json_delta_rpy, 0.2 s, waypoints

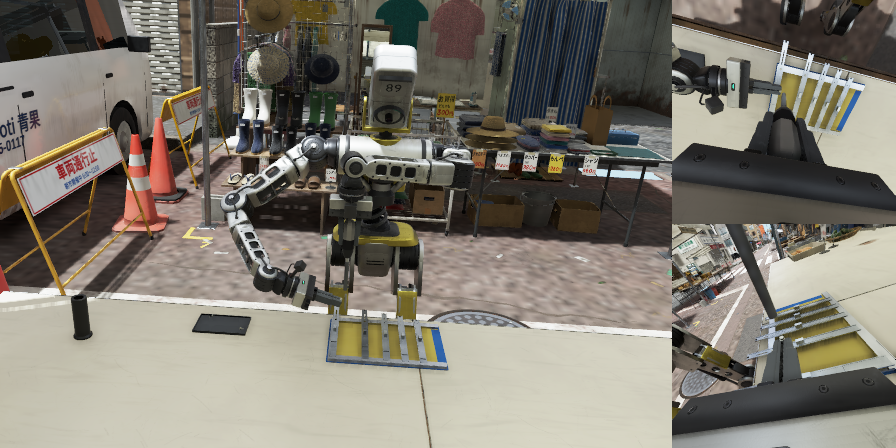R 409 -127 854, 1 96 -29, 100 -4 -9, 2. L 409 -105 1040, -1 0 -100, 3 100 0, 30. Base. Camera 1835 -142 1608, -94 0 -34, -2 100 5

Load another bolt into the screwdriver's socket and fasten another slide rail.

{"right": {"position": {"x": -0.5, "y": 10.8, "z": -4.6}, "rotation": {"roll": 2.7, "pitch": -4.4, "yaw": 1.4}, "grip": 0.00}, "left": {"position": {"x": 0.1, "y": 0.0, "z": 0.6}, "rotation": {"roll": 0.0, "pitch": 0.0, "yaw": 0.1}, "grip": 0.00}}
